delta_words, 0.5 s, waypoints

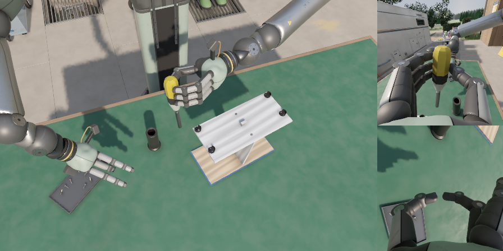R -234 792 295, 51 86 4, 76 -42 -50, 8, tips 0 -14 129, 23 103 129, 0 12 130, -23 102 130. L -23 537 402, -82 1 -57, -56 18 81, 27, tips 0 24 144, 23 -20 146, 0 -20 146, -23 -20 147. Base. Camera 1634, 2 87 49, 100 -2 0

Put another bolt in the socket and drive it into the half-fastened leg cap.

R left 82 down 41 near 40 tipnear 9 ccw 23 tipleft 21 open 1t500500499i500500500m500500500r500501499 L left 88 down 54 near 17 tipaway 17 ccw 2 tipleft 4 close 15t500476491i500514495m500513496r500516495 B500500500
